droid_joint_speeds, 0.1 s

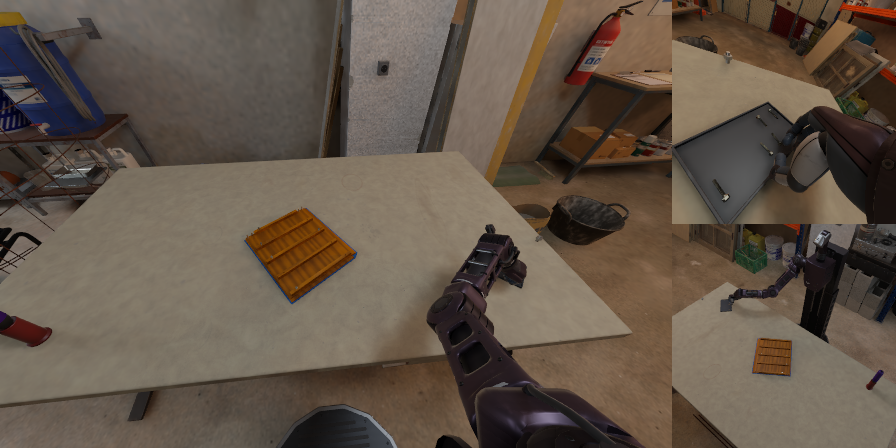R joints 41 12 53 56 -55 -62 78, 477 -555 16, 28 -12 -95, -41 -91 0, 6, tips 14 26 90, 15 53 92, 6 37 62, -8 34 55, -18 33 50. Torso joints 669. Base. Head -5 45. Camera 132 -10 632, 70 -6 -71, -9 -100 0

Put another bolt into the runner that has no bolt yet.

[0.08, 0.08, -0.04, -0.28, -0.12, 0.02, 0.23, 0.93, 0.000, 0.000, 0.000, 0.000, 0.000, 0.000, 0.000, 0.000, 0.000, 0.000, 0.000, 0.000, 0.000, 0.000, 0.000, 0.000, 0.000, 0.000, 0.00, 0.00, 0.00]
